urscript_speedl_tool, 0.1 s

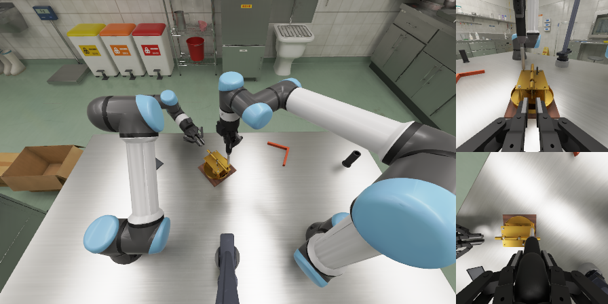R 5 586 493, -2 100 0, 64 1 -77, 35. L -152 747 625, 63 21 -75, -76 0 -65, 12. Camera 856, 0 80 60, 100 0 0

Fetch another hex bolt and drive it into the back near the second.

speedl(in_tool([0.000, 0.000, 0.000, 0.00, 0.00, 0.00]), a=5) # right
rq_move(180) # right
speedl(in_tool([0.000, 0.000, 0.000, 0.00, 0.00, 0.00]), a=5) # left
rq_move(219) # left
